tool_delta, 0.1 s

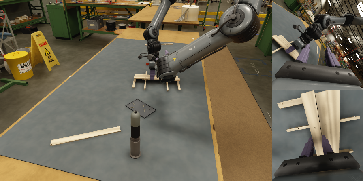R 113 577 1075, 0 100 0, 9 0 100, 30. L 147 374 926, 3 0 100, 70 -71 -2, 52. Base. Camera 626, 0 54 84, 100 -1 0

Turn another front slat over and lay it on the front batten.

R501498509500500500497 L500500500500500500500 B500500500
